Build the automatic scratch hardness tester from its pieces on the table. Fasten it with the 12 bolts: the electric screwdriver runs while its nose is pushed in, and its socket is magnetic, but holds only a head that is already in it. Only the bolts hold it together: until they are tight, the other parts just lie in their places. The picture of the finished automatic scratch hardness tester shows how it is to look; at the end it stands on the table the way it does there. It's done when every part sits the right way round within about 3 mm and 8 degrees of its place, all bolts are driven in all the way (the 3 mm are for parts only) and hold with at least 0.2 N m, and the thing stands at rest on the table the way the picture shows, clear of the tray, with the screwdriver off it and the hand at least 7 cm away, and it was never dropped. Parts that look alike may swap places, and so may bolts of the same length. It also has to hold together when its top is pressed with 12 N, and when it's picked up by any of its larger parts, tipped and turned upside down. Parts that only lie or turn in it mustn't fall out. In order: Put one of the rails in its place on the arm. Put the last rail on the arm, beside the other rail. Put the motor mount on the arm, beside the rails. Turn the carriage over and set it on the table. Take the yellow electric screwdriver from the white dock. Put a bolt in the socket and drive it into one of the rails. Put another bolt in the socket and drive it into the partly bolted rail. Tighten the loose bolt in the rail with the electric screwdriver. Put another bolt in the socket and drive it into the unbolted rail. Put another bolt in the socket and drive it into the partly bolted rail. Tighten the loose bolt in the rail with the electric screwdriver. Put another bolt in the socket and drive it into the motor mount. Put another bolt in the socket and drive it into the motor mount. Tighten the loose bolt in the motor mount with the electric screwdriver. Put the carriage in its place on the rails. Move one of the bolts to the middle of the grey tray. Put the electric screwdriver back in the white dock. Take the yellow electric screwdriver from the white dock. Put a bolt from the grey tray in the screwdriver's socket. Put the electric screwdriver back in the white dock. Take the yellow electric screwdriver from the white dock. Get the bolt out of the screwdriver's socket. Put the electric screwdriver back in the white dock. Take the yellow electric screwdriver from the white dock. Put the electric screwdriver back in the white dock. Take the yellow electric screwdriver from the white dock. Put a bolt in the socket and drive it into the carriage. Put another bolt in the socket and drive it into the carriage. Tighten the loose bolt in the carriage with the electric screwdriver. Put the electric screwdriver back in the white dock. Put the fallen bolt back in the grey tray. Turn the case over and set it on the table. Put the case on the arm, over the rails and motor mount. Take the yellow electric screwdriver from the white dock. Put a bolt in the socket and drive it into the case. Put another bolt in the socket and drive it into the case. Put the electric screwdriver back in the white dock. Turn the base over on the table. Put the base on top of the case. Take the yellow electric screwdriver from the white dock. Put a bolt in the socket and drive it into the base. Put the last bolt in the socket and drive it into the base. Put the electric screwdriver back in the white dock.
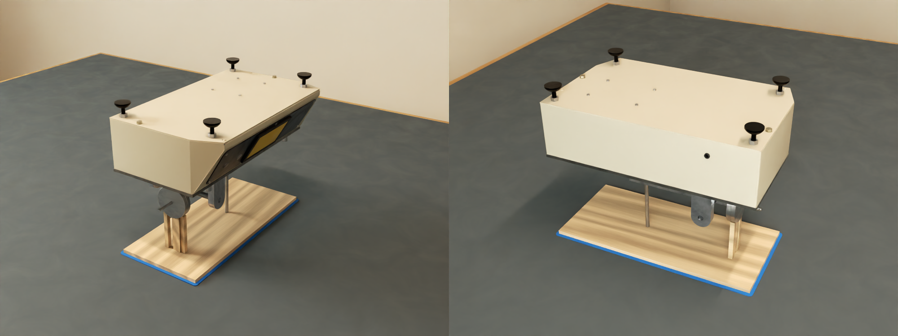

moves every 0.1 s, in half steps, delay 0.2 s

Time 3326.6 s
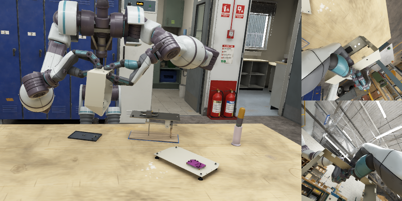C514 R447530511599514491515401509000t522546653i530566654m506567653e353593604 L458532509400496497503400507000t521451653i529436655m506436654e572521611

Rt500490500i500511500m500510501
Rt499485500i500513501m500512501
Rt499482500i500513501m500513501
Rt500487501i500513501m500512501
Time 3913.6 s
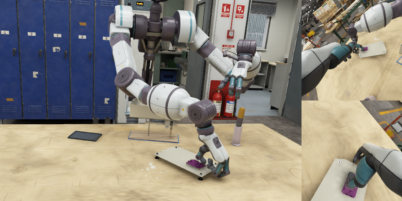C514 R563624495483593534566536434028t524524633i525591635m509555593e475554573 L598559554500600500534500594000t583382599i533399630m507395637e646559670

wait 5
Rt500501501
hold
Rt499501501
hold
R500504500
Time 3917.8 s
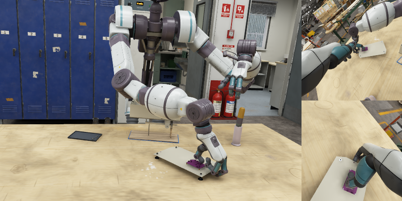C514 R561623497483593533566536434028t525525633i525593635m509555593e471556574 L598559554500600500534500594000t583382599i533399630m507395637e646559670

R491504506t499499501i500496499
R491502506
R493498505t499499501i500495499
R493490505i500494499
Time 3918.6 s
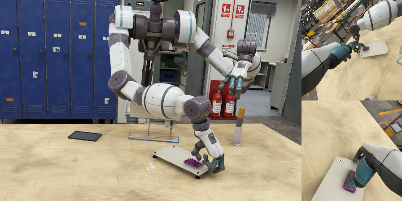C514 R559620499483593533566536434029t524524634i524591635m509555593e467558574 L598559554500600500534500594000t583382599i533399630m507395637e646559670

R488454508
R488454510m500500501
R488458512i500498500
R490458512
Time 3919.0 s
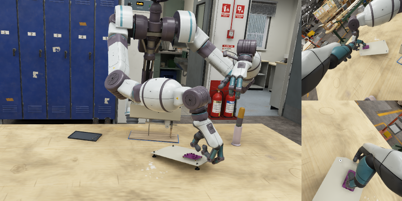C514 R557611501483593533566535434029t524525633i524593635m509555592e463558573 L598559554500600500534500594000t583382599i533399630m507395637e646559670

R490458512i500497500
R488458512e481490493
R485460514
R483462515i500497499
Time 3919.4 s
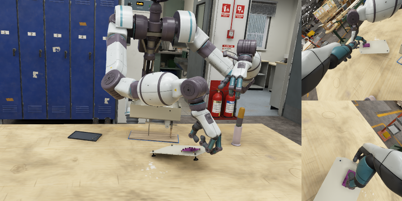C514 R555602503483593533566535434028t524525633i524593636m509555593e459558573 L598559554500600500534500594000t583382599i533399630m507395637e646559670

R482462519
R480460519
R478460519
R480462521i500497498
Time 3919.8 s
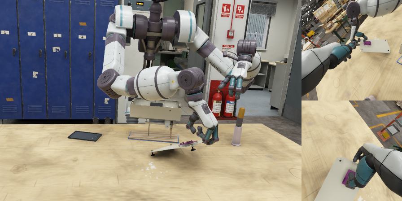C514 R551594506483593533566535434028t524525633i524592636m509555593e454557572 L598559554500600500534500594000t583382599i533399630m507395637e646559670

R478464523
R477466524e465488490
R475468524e454478484
R474470522i500499500
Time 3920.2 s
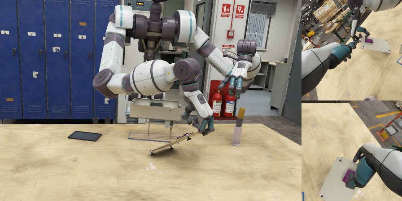C514 R547586511484593533566535434027t524525633i525590634m509555593e449557572 L598559554500600500534500594000t583382599i533399630m507395637e646559670

R473472524
R475472526
R473474528i500500501
R471476527
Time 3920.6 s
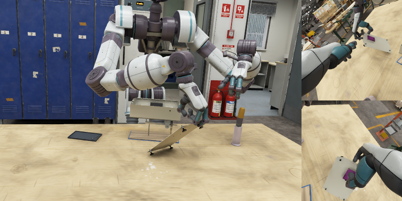C514 R542579516483593533566535434027t524525633i525591634m509555593e441554570 L598559554500600500534500594000t583382599i533399630m507395637e646559670

R471478525e469498501
R472482523
R476488518
R485492514
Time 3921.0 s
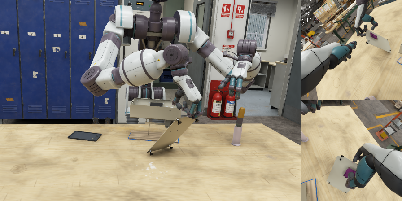C514 R536574522483593532567535434028t524525633i525591635m509555593e434555571 L599559554500600500534500594000t583382599i533399630m507395637e646559670

hold
hold
Rt501502500
R500500500t501505500
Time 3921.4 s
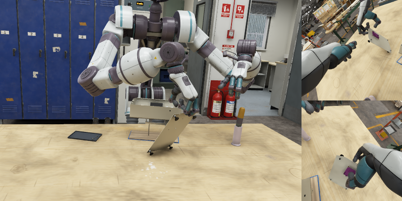C514 R533572524483593533566535434028t524525633i525591635m509555593e431555572 L598559554500600500534500594000t583382599i533399630m507395637e646559670

hold
Rt500504500i499500500
Rt500503500i499500500
Ri500500501
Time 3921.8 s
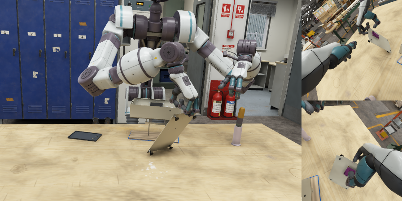C514 R533572524483593533566536434023t525530633i525591635m509555593e431555571 L598559554500600500534500594000t583382599i533399630m507395637e646559670

Ri500499500
Rt499502500i500499500
Ri500501500
Ri500501500
Rt500501500
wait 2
Rt500501500
Rt500498500i500498500m500500499
Rt501500499i501496499m500500498
Rm500500496
hold
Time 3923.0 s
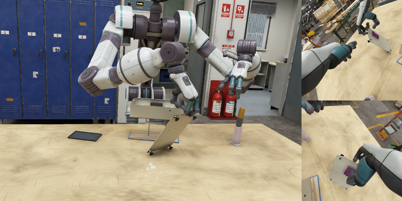C514 R534572524483593533566536434021t524533633i524592635m509555593e431555571 L598559554500600500534500594000t583382599i533399630m507395637e646559670

Ri500498500m500500497
hold
Rt500501500i500498500
hold
Ri500498500
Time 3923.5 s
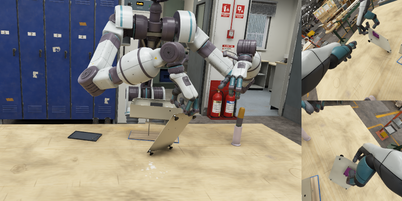C514 R533572524483593533566536434018t525534632i525589635m509555588e431555571 L598559554500600500534500594000t583382599i533399630m507395637e646559670

Rt500501500
hold
Rt499501500i500498500
hold
Rt500501500
Rt500501500i500498500
Rt500502500
hold
hold
Rt500501500i500498500
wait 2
Rt500501500
Ri500499500
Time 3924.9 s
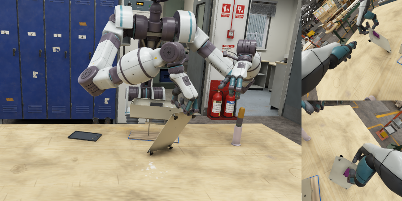C514 R533572524483593533566536434012t524537632i525585635m509555588e431555571 L598559554500600500534500594000t583382599i533399630m507395637e646559670

hold
Rt500501499i500498499
hold
Rt500501500
Ri500499500
hold
Ri500499500
Rt500501500
hold
Ri500498500
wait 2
Rt500501500
Ri500499500
hold
Rt500501500i500498500
hold
Rt500502500
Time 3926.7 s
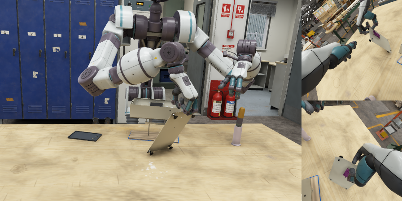C514 R533572524483593533566536434006t525541632i526581634m509555588e431555571 L598559554500600500534500594000t583382599i533399630m507395637e646559670

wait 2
Rt500501499i500498499
hold
Ri500498500
hold
Rt500501500
hold
R498500502i500498499
R495498507498500498500t500501500
R490498512495500495500
R480496521491500492500i500499500
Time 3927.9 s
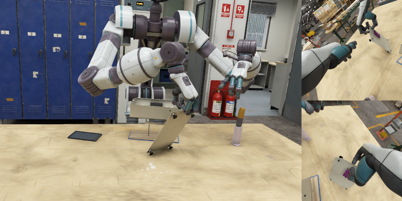C514 R533572524483593533566536434003t525544632i526579634m509555588e431555571 L598559554500600500534500594000t583382599i533399630m507395637e646559670

R473494526490500490500
R470492529488500488500t500501500i500498500m500500499
R470488529488500486500t500502500
R470490529488500486500t500503499i501497499m500500498
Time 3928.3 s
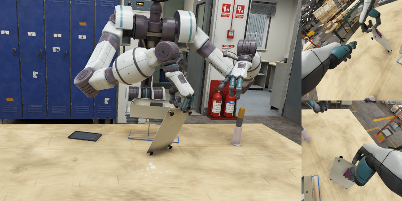C514 R530571527488595528568528432002t525544632i526578634m509555588e424558575 L598559554500600500534500594000t583382599i533399630m507395637e646559670

R471488527486500485500t500503499i501497499
R471486527486500487500t500503499i501496499m500500498
R473484528488500488500t500503499i500496499m500500498
R475482524490500488500t500504499i500496499
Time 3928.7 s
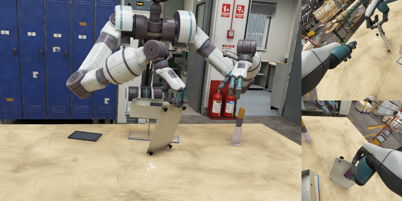C514 R524569533498598518570514430000t525547631i527576634m509555587e413562583 L598559554500600500534500594000t583382599i533399630m507395637e646559670

R480484521492498490500t500504499i500496499m500500498
R485486514495498493500t500504499i500496499
R492492509499500496500t501504499i501496499
Rt501505499i501496499m500500499
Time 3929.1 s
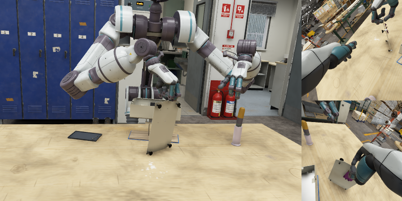C514 R519565538507599509571502430000t525551630i527571632m509555585e403564589 L598559554500600500534500594000t583382599i533399630m507395637e646559670

R500500500500500500500t501505499i501495499m500500498
R500500500t501506498i501494498
Rt501507497i501493497
Rt501508496i501492496m500500499
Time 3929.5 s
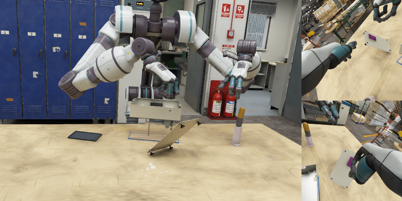C514 R518564539508599509571500430000t525553631i528569633m509555583e402565590 L598559554500600500534500594000t583382599i533399630m507395637e646559670

Rt501509496m500501499
Ri501491496m500501498
Rt502510495
Rt502511495i502490495
Rt502511494i502489494m500500499
Rm500500499
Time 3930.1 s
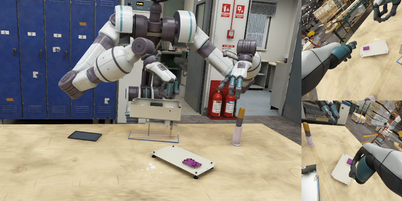C514 R518564539508599509571500430000t525553632i527569634m509556579e402564590 L598559554500600500534500594000t583382599i533399630m507395637e646559670

Rt502511494
Ri502489494
Rt502511494
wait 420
R505506495t501507496i501493497m500500501
R513516486502500502500t500492500i499506500m500499506
R530532469505500505500t500478502i498518501m499501509
R547548451509502508500t499474502m499499512
R557560443510502510500t500479502i498518501
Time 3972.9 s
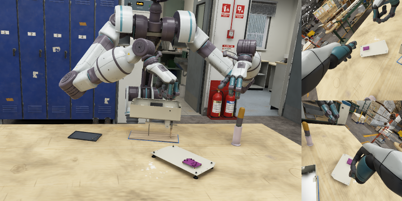C514 R519566538508599509571501430000t524553632i528569634m509555581e403565590 L598559554500600500534500594000t583382599i533399630m507395637e646559670

R557564439508500512500t500488502m500499505
R557566439508500512500t500495499
R559568439508502510500t500498499
R561568440508502510500
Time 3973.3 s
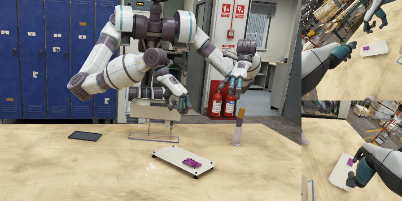C514 R530577527501599516570511430025t524527634i525590635m508554592e417565584 L598559554500600500534500594000t583382599i533399630m507395637e646559669

R560566437508502510500
R560566435508502510500
R560566435508502510500
R560564437506500509500
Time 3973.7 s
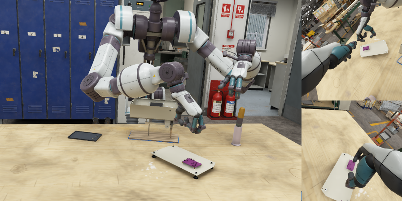C514 R542591514493597525569522431028t524525633i525592635m508555593e435563577 L598559554500600500534500594000t583382599i533399630m507395637e646559669

R557560441506500509500
R545550451505502507500
R533534465501502504500
R518520481500500502500
